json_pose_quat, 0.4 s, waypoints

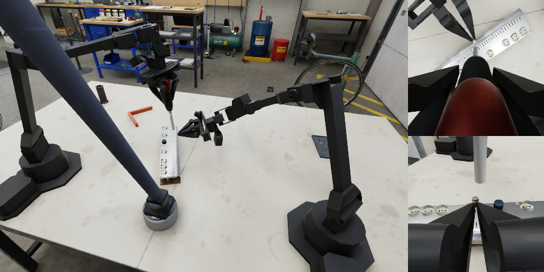R 270 29 109, -36 85 -37, 92 39 1, 2. L 265 66 251, 0 -9 -100, -96 27 -3, 34. Camera -310 -211 571, 77 20 -60, 26 -97 1
{"right": {"position": [0.270, 0.029, 0.109], "rotation": [0.466, -0.456, -0.692, -0.311], "gripper": 0.002}, "left": {"position": [0.265, 0.066, 0.251], "rotation": [0.027, 0.603, -0.796, 0.037], "gripper": 0.034}}

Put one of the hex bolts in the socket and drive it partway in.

{"right": {"position": [0.267, 0.039, 0.106], "rotation": [0.468, -0.458, -0.689, -0.310], "gripper": 0.000}, "left": {"rotation": [0.026, 0.603, -0.796, 0.036], "gripper": 0.024}}
